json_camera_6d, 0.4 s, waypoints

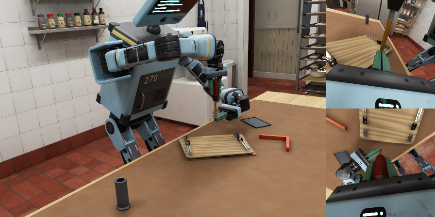R 249 -82 1478, 7 95 29, -93 17 -34, 30. L 267 50 1526, -75 38 -54, -63 -18 75, 2. Base. Camera 1352, -6 -96 -29
{"right": {"position": [0.249, -0.082, 1.478], "rotation": [0.373, 0.247, -0.894, -0.925, 0.174, -0.337], "gripper": 0.030}, "left": {"position": [0.267, 0.050, 1.526], "rotation": [-0.188, -0.907, -0.377, -0.630, -0.183, 0.755], "gripper": 0.002}, "base": [0.000, 0.000, 0.000]}

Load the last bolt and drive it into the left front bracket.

{"right": {"position": [0.249, -0.082, 1.479], "rotation": [0.904, 0.066, -0.423, -0.423, 0.290, -0.859], "gripper": 0.000}, "left": {"position": [0.267, 0.049, 1.526], "rotation": [-0.185, -0.909, -0.374, -0.629, -0.183, 0.755], "gripper": 0.000}, "base": [0.000, 0.000, 0.000]}
